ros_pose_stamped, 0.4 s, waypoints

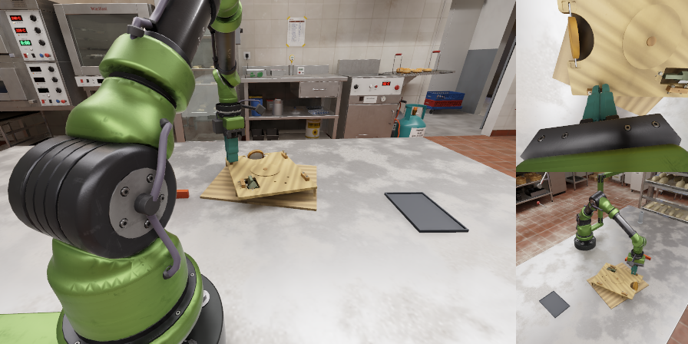R 479 -65 57, 0 0 -100, -91 -41 0, 5. Camera -174 -122 314, 90 -2 -43, -3 -100 -1
pose: {position: {x: 0.4794, y: -0.0650, z: 0.0572}, orientation: {x: 0.839, y: -0.544, z: 0.002, w: 0.001}}
gripper: {position: 0.0048}

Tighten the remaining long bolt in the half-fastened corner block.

pose: {position: {x: 0.4747, y: -0.0649, z: 0.0573}, orientation: {x: 0.633, y: -0.775, z: 0.002, w: 0.002}}
gripper: {position: 0.0064}
